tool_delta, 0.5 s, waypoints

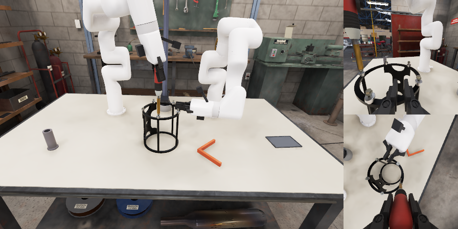R -45 176 669, 23 97 9, 38 -1 -93, 30. L 53 355 766, -98 0 18, 18 1 98, 12. Camera 559, 1 46 89, 100 -3 0

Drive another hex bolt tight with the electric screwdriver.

R499500502500500500470 L495501500500499500499
